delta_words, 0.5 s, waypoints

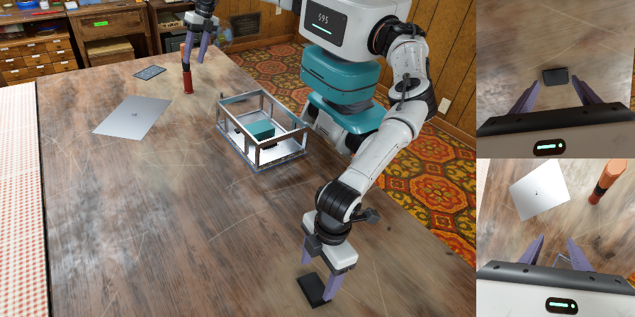R -171 524 1201, -28 95 -13, 65 29 70, 61. L 184 700 401, 1 100 0, 37 0 -93, 84. Base. Camera 1522, 0 65 76, 100 0 0

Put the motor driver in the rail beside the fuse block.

R right 0 L down 45 near 1 tipleft 1 open 1 B500500500
